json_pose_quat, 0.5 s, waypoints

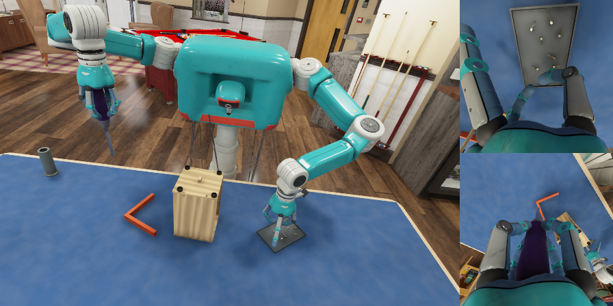R 444 -321 378, 0 0 -100, 2 100 0, 25, tips 0 -19 123, 19 0 123, 0 19 122, -19 0 123. L 447 216 51, -1 0 -100, 18 98 0, 11, tips 0 12 111, 96 0 109, 0 -12 111, -96 0 108. Base. Camera 1038 39 695, -83 -1 -55, -9 99 11
{"right": {"position": [0.444, -0.321, 0.378], "rotation": [0.001, -0.011, -1.000, 0.001], "gripper": 0.025, "thumb": [0.000, -0.019, 0.123], "index": [0.019, 0.000, 0.123], "middle": [0.000, 0.019, 0.122], "ring": [-0.019, 0.000, 0.123]}, "left": {"position": [0.447, 0.216, 0.051], "rotation": [0.004, -0.088, -0.996, -0.001], "gripper": 0.011, "thumb": [0.000, 0.012, 0.111], "index": [0.096, 0.000, 0.109], "middle": [0.000, -0.012, 0.111], "ring": [-0.096, 0.000, 0.108]}, "base": [0.000, 0.000, 0.000]}

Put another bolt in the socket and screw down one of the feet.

{"right": {"position": [0.444, -0.321, 0.379], "gripper": 0.010, "thumb": [0.001, 0.001, 0.111], "index": [-0.010, -0.004, 0.105], "middle": [0.003, -0.006, 0.107], "ring": [0.011, -0.004, 0.104]}, "left": {"position": [0.444, 0.218, 0.001], "rotation": [0.001, -0.086, -0.996, -0.002], "ring": [-0.096, 0.000, 0.109]}}
